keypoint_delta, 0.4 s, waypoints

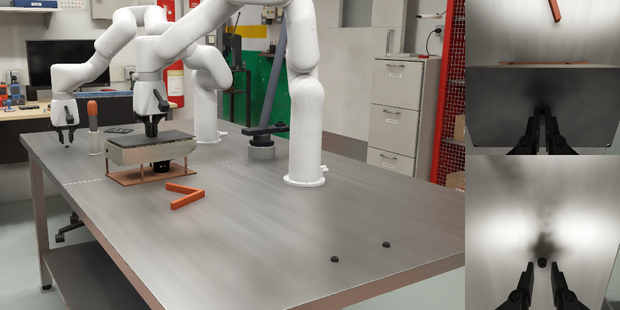R -655 396 1943, 0 100 0, -87 0 -50, 25. L -253 289 1544, 1 100 1, -82 1 -57, 7. Camera 439, 0 23 97, 100 0 0

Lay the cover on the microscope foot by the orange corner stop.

R500500500 L497504505508500500495500492
